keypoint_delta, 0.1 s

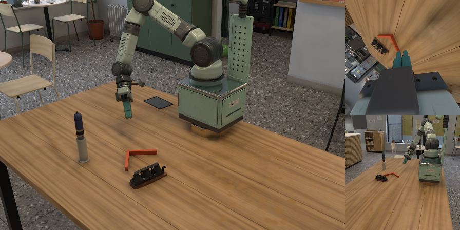R -213 768 1542, 16 75 -64, 10 63 77, 6. Camera 883, -1 45 89, 100 1 0

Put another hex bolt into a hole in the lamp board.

R500501443510503507516493497
